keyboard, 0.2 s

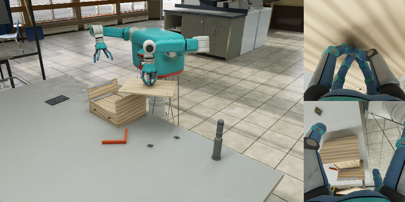R -357 547 1862, 15 96 -23, 96 -20 -19, 123, tips 0 -68 123, 96 0 109, 0 68 123, -96 0 109. L -15 553 1400, 0 100 0, 20 0 98, 0, tips 0 5 123, 12 0 122, 0 -8 122, -10 0 122. Base. Camera 1588, 0 43 90, 100 0 0

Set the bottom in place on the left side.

R> d2 s4 L> d8 ring -1 0 1 B 9 0 2.0
